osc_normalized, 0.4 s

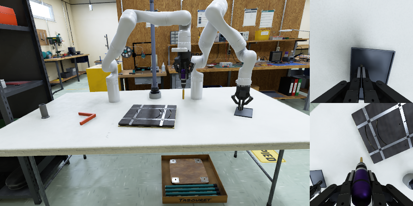R 355 186 242, 1 -1 -100, -56 -83 0, 31. L 348 549 28, 0 0 -100, 41 91 0, 1. Camera 1373 41 430, -94 -3 -33, -2 100 -4

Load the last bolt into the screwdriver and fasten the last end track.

[0.000, 0.000, 0.000, 0.000, 0.000, 0.000, 0.51, 0.001, -0.028, 0.105, -0.001, 0.001, -0.007, 1.00]
